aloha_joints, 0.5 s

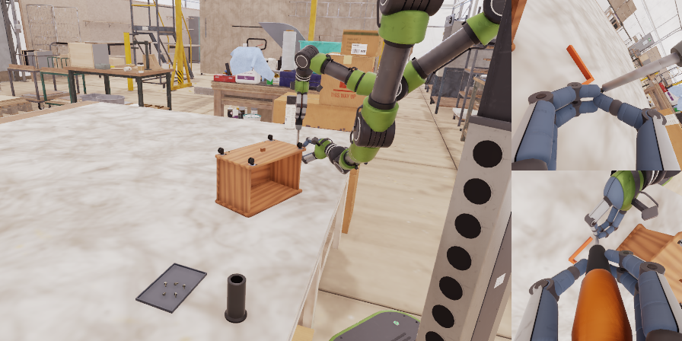R joints -25 40 69 -25 -90 -127, 663 26 249, -12 11 -99, -84 52 16, 18, tips 0 -18 144, 12 19 146, -12 16 146. L joints -35 13 48 -139 -51 -80, 643 34 101, 87 39 -29, 47 -57 67, 0, tips 0 4 129, 12 -5 131, -12 -4 131. Torso joints 689. Base. Camera -490 1005 565, 78 -52 -35, -54 -84 4
[-0.614, 0.231, 0.845, -2.431, -0.884, -1.402, 0.00, 0.000, 0.004, 0.129, 0.012, -0.005, 0.131, -0.012, -0.004, 0.131, -0.443, 0.695, 1.208, -0.431, -1.566, -2.209, 0.15, 0.000, -0.018, 0.144, 0.012, 0.019, 0.146, -0.012, 0.016, 0.146, 0.689, 0.000, 0.000, 0.000]

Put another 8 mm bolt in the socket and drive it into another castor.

[-0.614, 0.230, 0.846, -2.430, -0.883, -1.403, 0.00, 0.000, 0.000, 0.127, 0.012, 0.001, 0.129, -0.012, 0.000, 0.129, -0.448, 0.708, 1.185, -0.466, -1.603, -2.134, 0.03, 0.000, 0.003, 0.135, 0.012, 0.003, 0.140, -0.012, 0.001, 0.140, 0.689, 0.000, 0.000, 0.000]
